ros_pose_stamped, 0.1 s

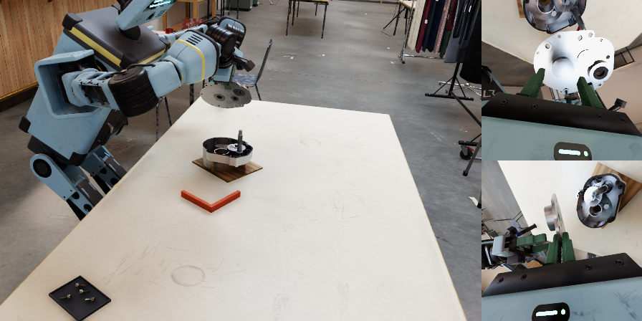R 488 -57 1069, 0 64 -77, 0 -77 -64, 5. L 446 35 1045, 0 -76 -65, 78 -40 48, 64. Base. Camera 761 -1359 1446, -15 89 -44, 98 19 5
right_pose: {position: {x: 0.4881, y: -0.0575, z: 1.0690}, orientation: {x: -0.941, y: 0.001, z: 0.000, w: 0.339}}
right_gripper: {position: 0.0048}
left_pose: {position: {x: 0.4456, y: 0.0347, z: 1.0451}, orientation: {x: 0.818, y: 0.393, z: -0.183, w: 0.378}}
left_gripper: {position: 0.0635}
base: {forward: 0.0000, left: 0.0000, turn_left: 0.000}

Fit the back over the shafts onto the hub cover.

right_pose: {position: {x: 0.4880, y: -0.0578, z: 1.0705}, orientation: {x: -0.939, y: 0.001, z: 0.000, w: 0.343}}
right_gripper: {position: 0.0003}
left_pose: {position: {x: 0.4482, y: 0.0207, z: 1.0330}, orientation: {x: 0.814, y: 0.398, z: -0.187, w: 0.381}}
